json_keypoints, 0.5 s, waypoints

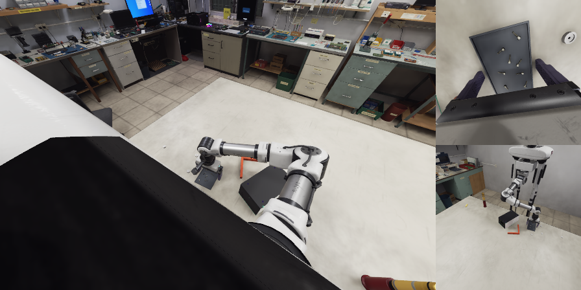R 527 305 14, 1 0 -100, -15 99 0, 110. Base. Head 35 50. Camera 233 44 711, 53 37 -77, 57 -82 0
{"arm": {"points": [526.6, 304.9, 134.4, 537.0, 241.0, 14.4, 517.9, 369.3, 14.5]}, "base": [0.0, 0.0, 0.000], "head": [0.611, 0.872]}

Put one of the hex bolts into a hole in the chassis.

{"arm": {"points": [540.8, 301.8, 165.2, 555.6, 259.4, 45.3, 535.1, 346.8, 45.4]}, "base": [0.0, -0.1, 0.000], "head": [0.609, 0.872]}
